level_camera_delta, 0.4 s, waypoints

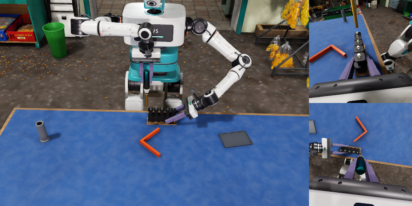R -31 810 1156, 0 100 0, -100 0 2, 30. L 82 1054 1152, -84 55 1, 1 0 100, 41. Base. Camera 1082, 1 64 77, 100 -1 0

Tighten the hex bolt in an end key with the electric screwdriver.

R514503498500500500471 L500500500500500500460 B500500500
